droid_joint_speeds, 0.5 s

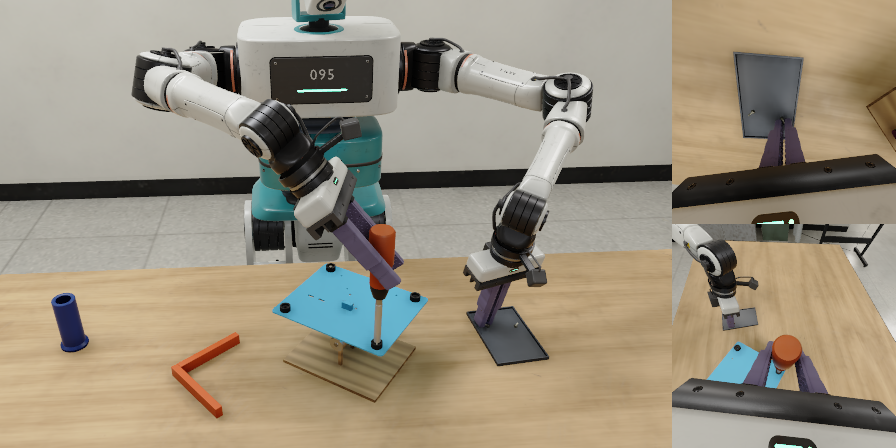R joints 104 10 -104 50 -45 59 137, 639 61 1014, 17 62 -77, 97 -26 0, 37. L joints 90 45 -110 83 -77 78 52, 466 277 777, -21 -7 -98, 31 -95 0, 5. Torso joints 312. Base. Camera 1355 -82 1503, -86 8 -50, 9 100 0

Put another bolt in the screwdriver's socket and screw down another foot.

[-0.01, 0.03, 0.00, 0.04, -0.01, -0.02, -0.01, 0.78, 0.09, 0.16, -0.13, 0.48, -0.47, -0.31, 0.42, 0.94, 0.006, 0.000, 0.000, 0.000]
